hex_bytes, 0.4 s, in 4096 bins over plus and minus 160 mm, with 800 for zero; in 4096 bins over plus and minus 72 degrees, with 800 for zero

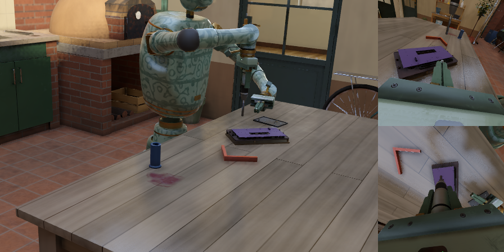R 260 433 1976, 0 100 0, -33 0 94, 31. L 352 596 2159, -39 21 -90, -92 0 40, 2. Base. Camera 692, 1 30 95, 100 -5 0

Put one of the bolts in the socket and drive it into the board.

4E0AB780980680753DCE87F87FB80F800800800FFF800800800
